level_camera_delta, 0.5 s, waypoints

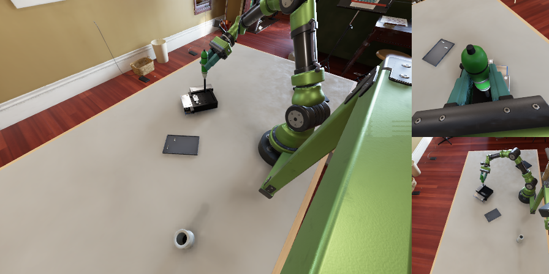R -3 345 668, -71 55 -44, -53 -1 85, 31. Camera 537, 0 81 59, 100 0 0

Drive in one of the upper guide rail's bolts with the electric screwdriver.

R500504500501500500469
